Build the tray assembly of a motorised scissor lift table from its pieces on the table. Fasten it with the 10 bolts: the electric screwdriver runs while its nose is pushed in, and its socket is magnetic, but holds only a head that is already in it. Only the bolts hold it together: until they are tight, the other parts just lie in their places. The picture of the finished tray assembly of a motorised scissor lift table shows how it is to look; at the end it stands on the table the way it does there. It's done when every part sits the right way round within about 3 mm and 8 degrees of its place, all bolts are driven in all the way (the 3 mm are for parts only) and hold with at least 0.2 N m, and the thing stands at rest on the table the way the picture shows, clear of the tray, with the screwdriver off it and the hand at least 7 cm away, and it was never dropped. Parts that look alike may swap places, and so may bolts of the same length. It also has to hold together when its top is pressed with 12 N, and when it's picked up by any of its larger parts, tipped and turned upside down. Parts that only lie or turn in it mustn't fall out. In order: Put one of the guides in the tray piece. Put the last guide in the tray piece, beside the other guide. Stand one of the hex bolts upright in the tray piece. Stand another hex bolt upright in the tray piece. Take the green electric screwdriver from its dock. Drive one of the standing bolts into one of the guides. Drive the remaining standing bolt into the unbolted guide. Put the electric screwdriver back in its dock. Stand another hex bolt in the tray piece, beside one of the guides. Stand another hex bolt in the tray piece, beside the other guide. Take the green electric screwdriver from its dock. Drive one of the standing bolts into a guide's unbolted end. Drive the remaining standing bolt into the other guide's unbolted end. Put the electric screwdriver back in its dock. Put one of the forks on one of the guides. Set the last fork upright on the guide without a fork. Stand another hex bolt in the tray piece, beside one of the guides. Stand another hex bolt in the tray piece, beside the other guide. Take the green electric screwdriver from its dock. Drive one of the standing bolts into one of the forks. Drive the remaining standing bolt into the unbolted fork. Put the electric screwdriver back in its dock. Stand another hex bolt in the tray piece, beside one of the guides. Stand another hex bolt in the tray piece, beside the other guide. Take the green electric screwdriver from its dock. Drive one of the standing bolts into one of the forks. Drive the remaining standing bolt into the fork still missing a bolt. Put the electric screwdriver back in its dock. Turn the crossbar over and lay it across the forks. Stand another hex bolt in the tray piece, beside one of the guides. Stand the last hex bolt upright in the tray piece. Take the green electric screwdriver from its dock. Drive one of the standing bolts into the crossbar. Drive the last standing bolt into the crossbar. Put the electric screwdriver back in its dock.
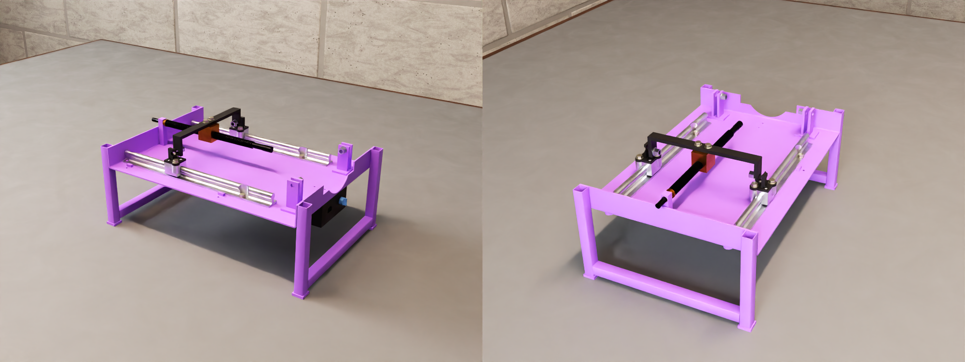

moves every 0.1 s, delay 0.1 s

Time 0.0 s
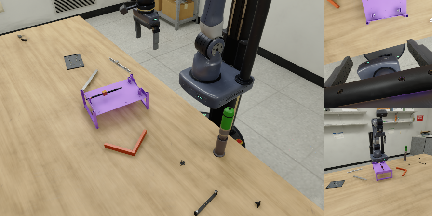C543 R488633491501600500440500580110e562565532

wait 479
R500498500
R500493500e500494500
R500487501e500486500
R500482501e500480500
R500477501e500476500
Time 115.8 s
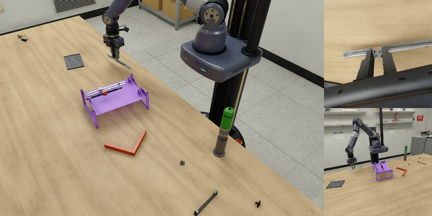C543 R440695568499600500583501445018e487567553

R505466462500487499500
R505468460500486499500
R505470457500485500500
R505474455499484500500
R506479453499484500500
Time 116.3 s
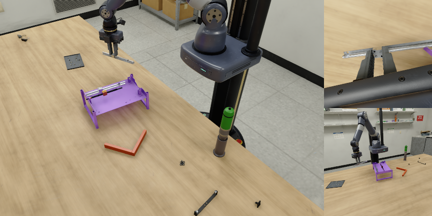C543 R442679545500600500595500470018e494554539

R506484452500484500500
R506488449500483500500
R506490446499482499500
R505489446499482500500
R505489448500482500500
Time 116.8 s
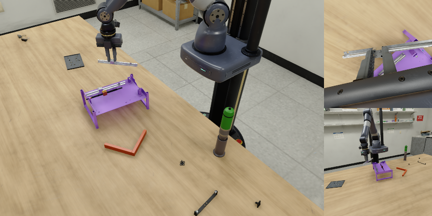C543 R444672516500600500600500503018e499549523

R505490448500482500500
R505494448499483500500
R504500449499483500500
R504507450500483500500
R504514450500483500500
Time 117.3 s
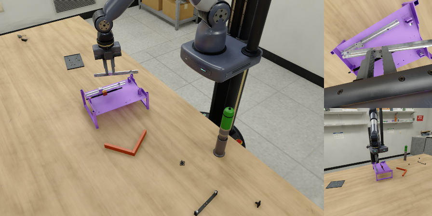C543 R446671488500600501594500535018e501551508

R504519452499483500500
R504523455499485500500
R505524461499487500500
R504522473499490500500
R503518485499494500500
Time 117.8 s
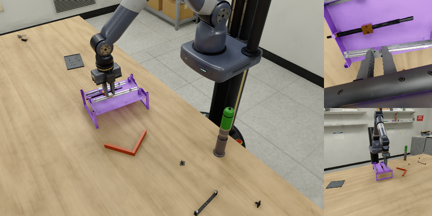C543 R448683465500600500581500559018e497562494

R501512494
R501507499
R500502501
hold
hold
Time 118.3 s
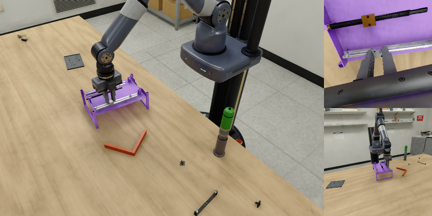C543 R448687463500600500580500561018e496564492

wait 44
R500500501
R500501501
R499502500501499500500
R499503500
R499503500
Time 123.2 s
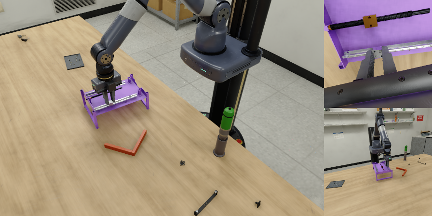C543 R448688463500600501579499561018e495566491

R499502500
R500502501
R501502501
R501501501
R501499501
